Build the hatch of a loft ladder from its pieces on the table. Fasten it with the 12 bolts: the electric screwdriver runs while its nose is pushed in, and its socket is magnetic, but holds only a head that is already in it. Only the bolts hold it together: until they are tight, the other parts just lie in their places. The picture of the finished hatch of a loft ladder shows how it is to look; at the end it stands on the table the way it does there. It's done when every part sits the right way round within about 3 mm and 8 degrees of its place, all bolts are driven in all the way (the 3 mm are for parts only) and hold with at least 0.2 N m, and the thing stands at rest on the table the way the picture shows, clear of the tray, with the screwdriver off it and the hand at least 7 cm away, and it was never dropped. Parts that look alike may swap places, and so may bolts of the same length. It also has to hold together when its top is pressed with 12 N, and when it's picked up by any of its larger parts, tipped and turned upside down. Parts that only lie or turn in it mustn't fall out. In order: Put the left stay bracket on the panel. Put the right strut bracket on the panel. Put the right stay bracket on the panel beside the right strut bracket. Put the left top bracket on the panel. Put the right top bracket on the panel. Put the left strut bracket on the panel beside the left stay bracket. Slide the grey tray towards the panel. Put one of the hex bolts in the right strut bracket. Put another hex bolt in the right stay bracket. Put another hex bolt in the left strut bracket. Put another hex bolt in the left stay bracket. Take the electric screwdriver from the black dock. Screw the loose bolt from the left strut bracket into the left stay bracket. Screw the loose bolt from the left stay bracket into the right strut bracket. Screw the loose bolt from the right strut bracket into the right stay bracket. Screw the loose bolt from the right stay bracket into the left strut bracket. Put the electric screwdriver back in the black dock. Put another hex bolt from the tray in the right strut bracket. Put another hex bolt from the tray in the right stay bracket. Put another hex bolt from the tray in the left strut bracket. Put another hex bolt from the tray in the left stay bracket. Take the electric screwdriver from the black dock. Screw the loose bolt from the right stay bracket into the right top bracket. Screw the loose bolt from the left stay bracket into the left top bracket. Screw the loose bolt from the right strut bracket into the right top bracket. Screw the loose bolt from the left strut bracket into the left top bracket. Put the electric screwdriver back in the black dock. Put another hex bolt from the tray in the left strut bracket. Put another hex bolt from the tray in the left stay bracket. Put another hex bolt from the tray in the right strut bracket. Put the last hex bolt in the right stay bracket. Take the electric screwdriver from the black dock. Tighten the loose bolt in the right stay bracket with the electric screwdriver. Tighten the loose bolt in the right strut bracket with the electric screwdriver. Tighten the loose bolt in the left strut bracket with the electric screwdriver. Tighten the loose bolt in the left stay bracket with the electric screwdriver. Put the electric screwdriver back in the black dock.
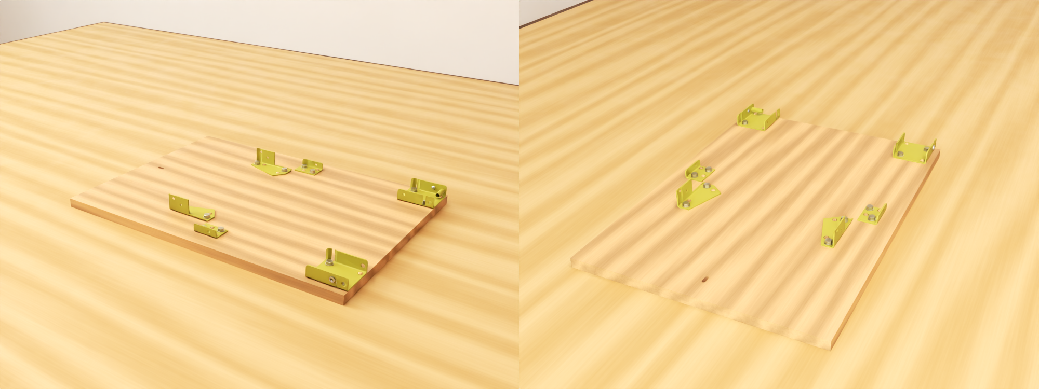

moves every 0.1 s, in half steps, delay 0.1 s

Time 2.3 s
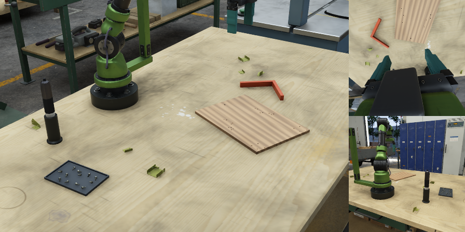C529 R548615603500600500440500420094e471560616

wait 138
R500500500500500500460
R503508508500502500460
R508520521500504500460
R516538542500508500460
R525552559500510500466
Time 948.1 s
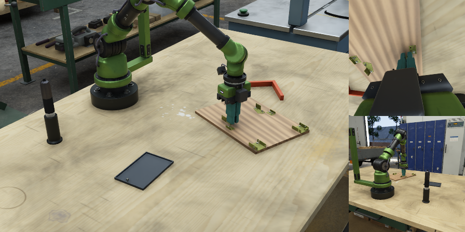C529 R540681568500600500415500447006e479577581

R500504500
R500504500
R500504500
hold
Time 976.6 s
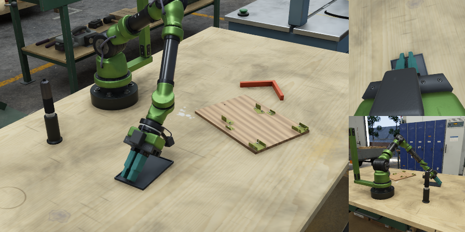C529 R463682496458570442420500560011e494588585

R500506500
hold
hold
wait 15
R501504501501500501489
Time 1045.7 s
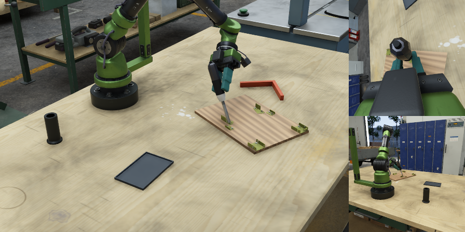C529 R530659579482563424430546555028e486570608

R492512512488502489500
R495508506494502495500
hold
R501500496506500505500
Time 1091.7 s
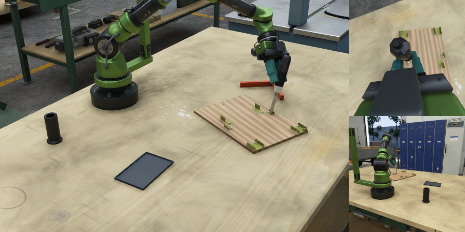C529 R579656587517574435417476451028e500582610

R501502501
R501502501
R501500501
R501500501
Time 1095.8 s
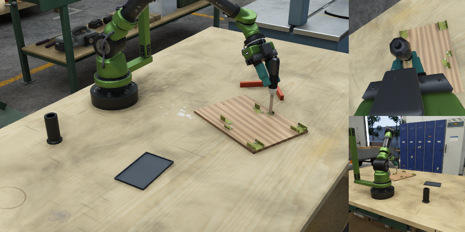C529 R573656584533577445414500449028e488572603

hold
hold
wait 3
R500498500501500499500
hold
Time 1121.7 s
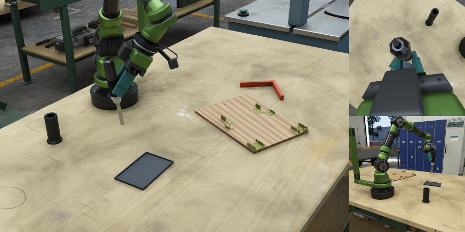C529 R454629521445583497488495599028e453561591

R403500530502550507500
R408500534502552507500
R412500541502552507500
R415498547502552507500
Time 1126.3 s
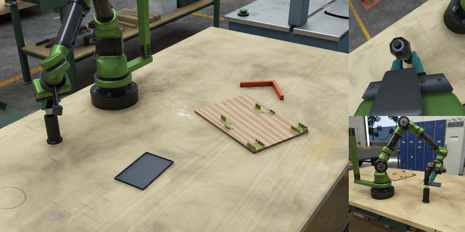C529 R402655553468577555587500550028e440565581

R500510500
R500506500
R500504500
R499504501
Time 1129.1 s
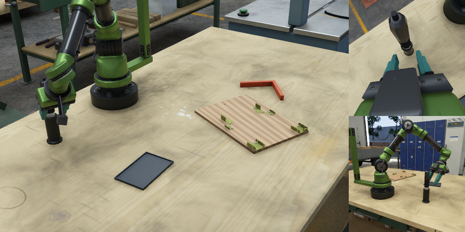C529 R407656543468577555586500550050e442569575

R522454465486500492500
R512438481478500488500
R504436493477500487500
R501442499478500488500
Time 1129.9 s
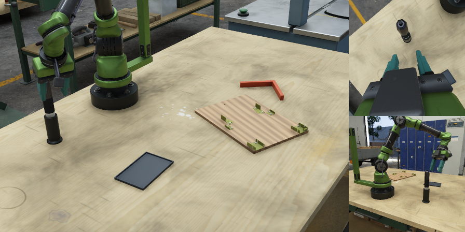C529 R411638536479591536586500550050e441562587

hold
hold
hold
hold
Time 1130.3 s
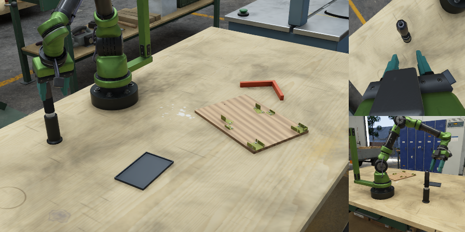C529 R411638536479591536586500550050e441562587

hold
hold
hold
hold
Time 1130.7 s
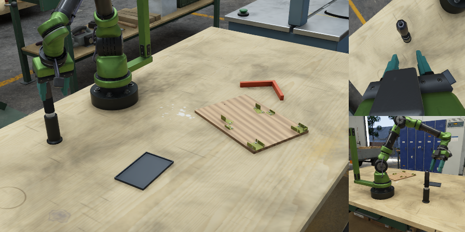C529 R411638536479591536586500550050e441562587

done
